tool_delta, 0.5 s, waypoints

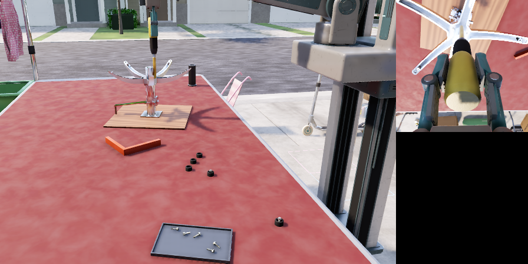R -162 127 1347, 0 100 0, 21 0 -98, 34. Base. Camera 456, 0 36 93, 100 0 0

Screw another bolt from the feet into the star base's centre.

R500500507500500500486
